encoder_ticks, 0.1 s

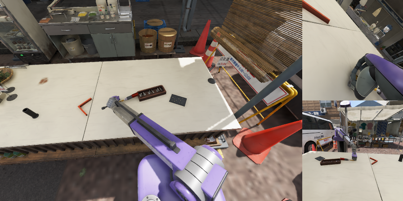R joints -40 70 196 -35 -37 46, 663 435 756, 10 -6 -99, 97 24 8, 0, tips 18 43 103, 20 54 102, 7 32 74, -8 29 67, -17 31 60. Torso joints 683. Base. Head -5 54. Camera 29 166 1653, 59 -5 -81, -9 -100 0
1597,2841,196,1650,1626,2571,0,18,43,103,20,54,102,7,32,74,-8,29,67,-17,31,60,683,0,0,2048,1991,2662

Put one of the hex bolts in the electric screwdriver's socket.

1604,2837,191,1669,1661,2516,0,18,44,102,20,52,101,7,32,74,-9,29,65,-16,31,61,683,0,0,2048,1990,2662
